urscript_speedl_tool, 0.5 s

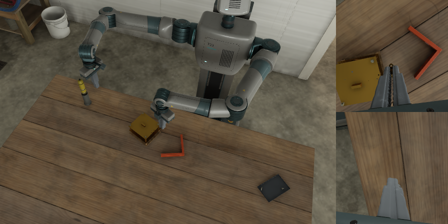R -378 1253 1039, 0 100 0, -59 0 -81, 0. L 1 1320 815, 1 100 1, 73 0 -68, 5. Base. Camera 1468, 2 82 57, 100 -2 0

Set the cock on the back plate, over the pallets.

speedl(in_tool([0.000, 0.000, 0.000, 0.00, 0.00, 0.00]), a=5) # right
rq_move(254) # right
speedl(in_tool([-0.040, -0.049, 0.065, 0.00, 0.01, -0.05]), a=5) # left
rq_move(255) # left
set_base([0.000, 0.000, 0.000])
